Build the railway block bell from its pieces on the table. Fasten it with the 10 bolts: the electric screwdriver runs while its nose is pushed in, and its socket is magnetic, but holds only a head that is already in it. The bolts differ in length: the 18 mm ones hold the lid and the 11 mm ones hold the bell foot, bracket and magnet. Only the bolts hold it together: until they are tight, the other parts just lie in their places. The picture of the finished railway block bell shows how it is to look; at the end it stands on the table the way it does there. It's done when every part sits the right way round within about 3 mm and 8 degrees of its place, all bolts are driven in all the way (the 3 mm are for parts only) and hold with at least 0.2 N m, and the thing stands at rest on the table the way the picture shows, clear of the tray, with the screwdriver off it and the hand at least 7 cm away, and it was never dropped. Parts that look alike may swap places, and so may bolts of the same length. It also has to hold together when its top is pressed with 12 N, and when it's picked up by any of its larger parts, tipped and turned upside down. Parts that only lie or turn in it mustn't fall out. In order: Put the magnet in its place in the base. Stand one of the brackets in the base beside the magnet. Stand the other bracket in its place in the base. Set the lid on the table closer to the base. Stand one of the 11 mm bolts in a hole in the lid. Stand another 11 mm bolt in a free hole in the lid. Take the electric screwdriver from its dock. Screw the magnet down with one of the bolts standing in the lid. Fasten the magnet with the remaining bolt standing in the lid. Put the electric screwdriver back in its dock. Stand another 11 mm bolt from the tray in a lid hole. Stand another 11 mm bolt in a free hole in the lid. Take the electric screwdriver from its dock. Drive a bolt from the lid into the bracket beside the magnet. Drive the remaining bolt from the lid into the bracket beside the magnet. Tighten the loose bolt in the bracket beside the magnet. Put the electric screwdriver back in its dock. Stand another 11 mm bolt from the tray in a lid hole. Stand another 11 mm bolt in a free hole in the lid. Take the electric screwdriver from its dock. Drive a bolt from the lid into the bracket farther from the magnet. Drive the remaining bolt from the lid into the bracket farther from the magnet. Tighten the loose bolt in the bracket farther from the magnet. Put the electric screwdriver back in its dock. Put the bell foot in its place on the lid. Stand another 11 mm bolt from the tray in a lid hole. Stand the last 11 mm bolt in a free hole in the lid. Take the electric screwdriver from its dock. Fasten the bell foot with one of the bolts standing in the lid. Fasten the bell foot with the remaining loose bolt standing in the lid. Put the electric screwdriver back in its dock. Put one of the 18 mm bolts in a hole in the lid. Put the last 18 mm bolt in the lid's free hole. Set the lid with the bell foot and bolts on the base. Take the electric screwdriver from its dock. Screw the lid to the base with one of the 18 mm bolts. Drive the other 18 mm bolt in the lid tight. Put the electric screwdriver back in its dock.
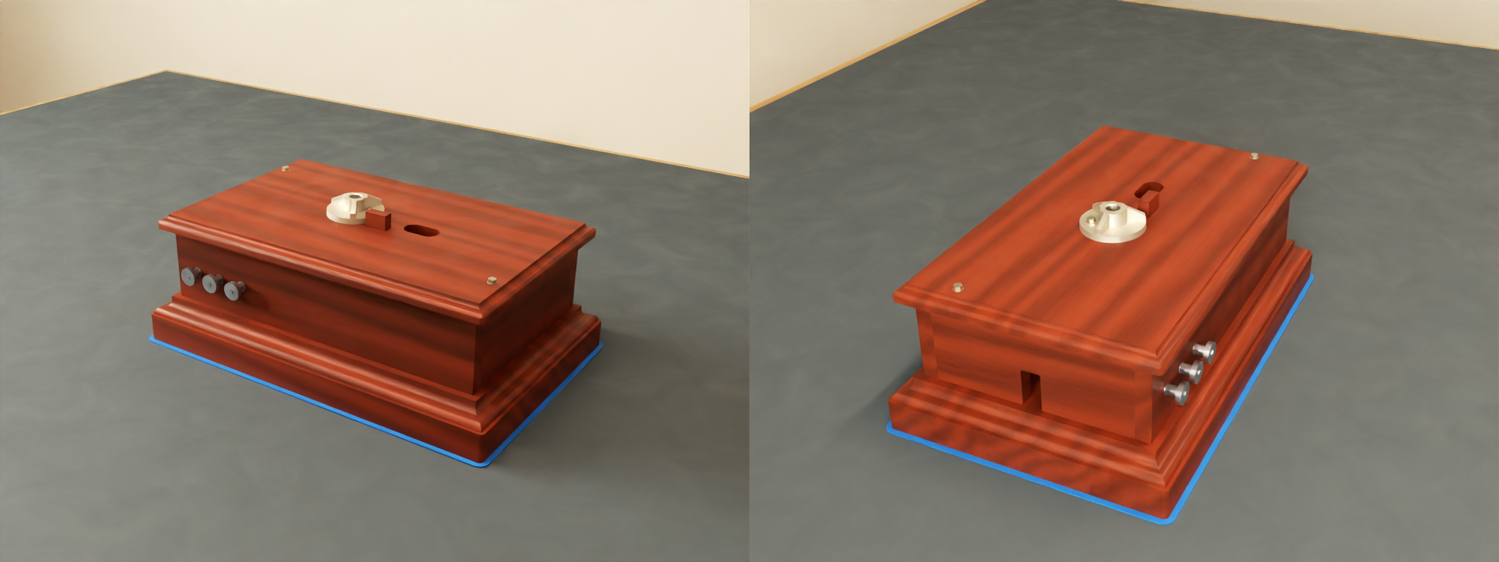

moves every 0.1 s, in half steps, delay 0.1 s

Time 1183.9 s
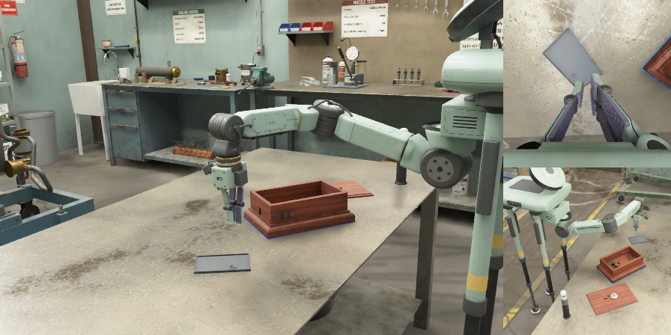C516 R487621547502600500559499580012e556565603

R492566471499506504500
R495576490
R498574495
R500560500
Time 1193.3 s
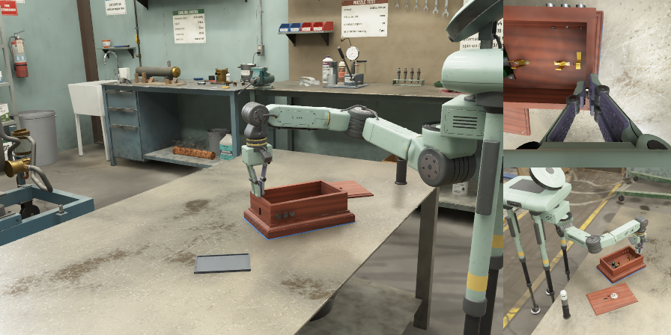C516 R506623614502600502409502460007e590576639

hold
R500498500
R500496500
R500488500502502501500
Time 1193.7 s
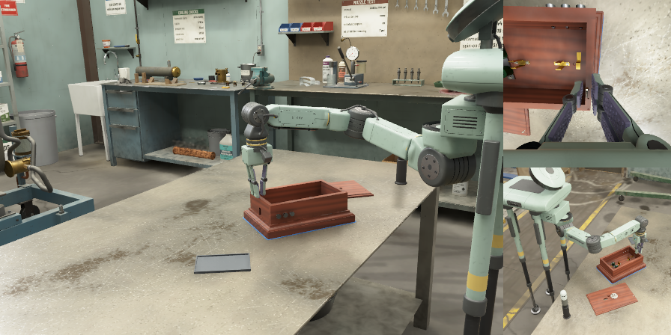C516 R506623614502600502409502460014e590576639

R500482500501508503500
R500480500506522507500
R502482501511538511500e508486501
R500488500516554515500
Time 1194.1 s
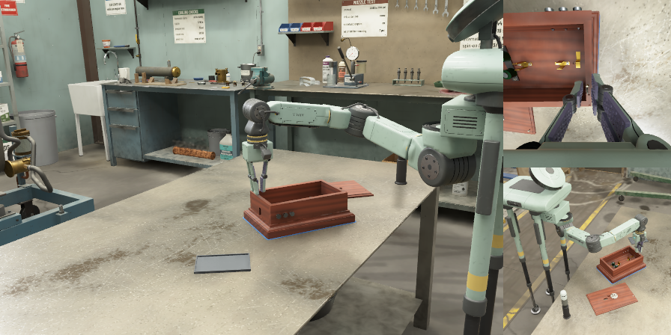C516 R506619614499600504406501467014e591573639

R500494500519568518500
R500500500519574522500
R500502500519578529500
R500502500517578532500e503484499
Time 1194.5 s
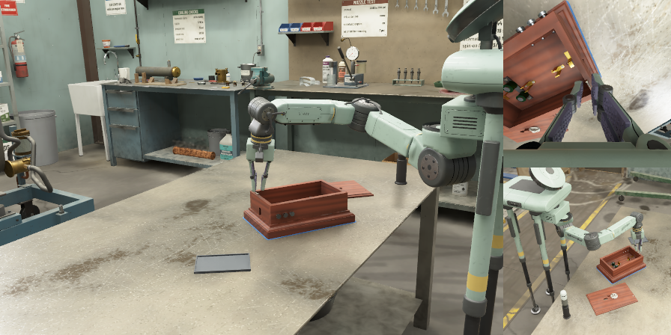C516 R506618614492598519401489513014e593569638

R501502498516578536500
R501504498513574539500
R500502500511572543500
R500502500512572547500
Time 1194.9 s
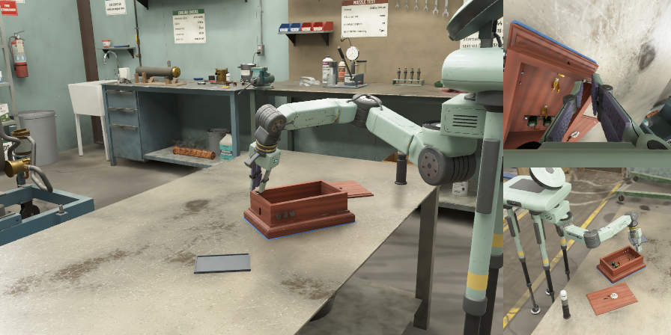C516 R506619613482590541436458564014e593565637

R501502498510570551500e487504495
R501502498508566552500
R500502500506564558500
R500502500505562560500
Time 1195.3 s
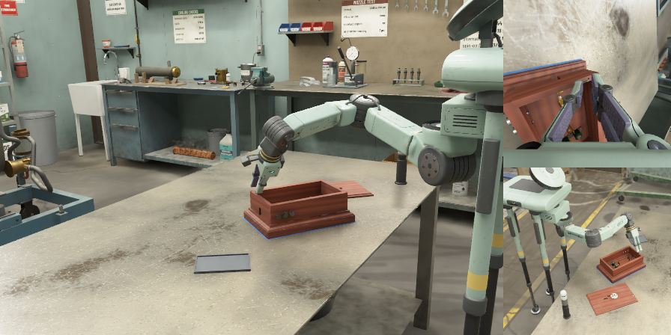C516 R506619613476579556487440579014e591566637

R501502498503558563500e482490486
R501502498503554565500
R501500498501552569500e479488483
R501502498500548571500e477488481
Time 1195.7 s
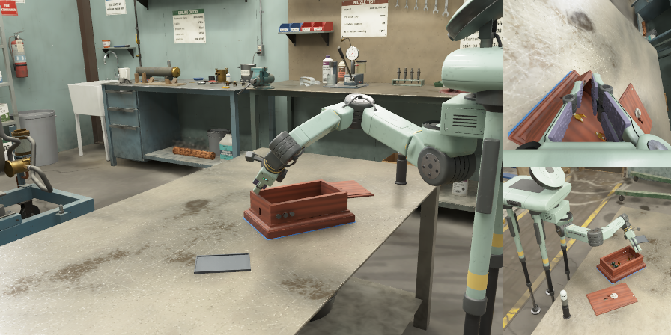C516 R506619613469564570548447570014e587566635

R501500498500542571500e476486478
R501504498499538564500e474490479
R501508498499530551500e474492479
R500512500499520536500e477498482
